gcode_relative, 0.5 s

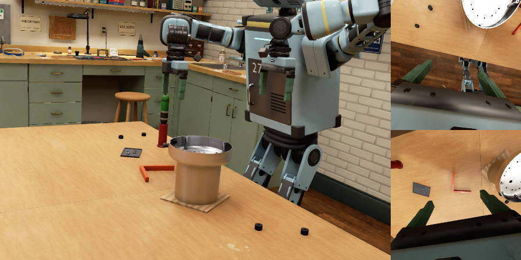R 495 -41 303, 0 0 -100, -1 100 0, 110. L 311 296 358, 0 0 -100, 0 -100 0, 110. Base. Camera 1302 1390 572, -52 -82 -24, -85 52 8

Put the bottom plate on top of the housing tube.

M100 (base) 60.1 62.2 0.0
